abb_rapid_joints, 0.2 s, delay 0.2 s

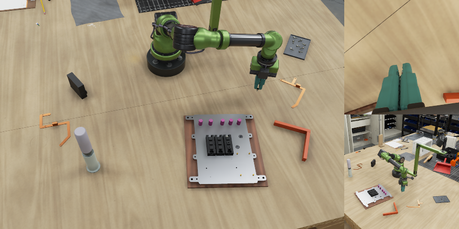R joints 6 61 82 106 -90 89 93, 282 302 79, 1 0 -100, 43 90 0, 7. Camera 1047 -240 1033, -59 15 -79, 24 97 0
MoveAbsJ [6.3,60.6,81.6,105.6,-89.7,89.2,92.8], vmax, fine, tool0;
g_MoveTo 6.5;

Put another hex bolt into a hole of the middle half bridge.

MoveAbsJ [21.8,56.7,81.8,110.3,-91.2,86.7,77.1], vmax, fine, tool0;
g_MoveTo 0.4;
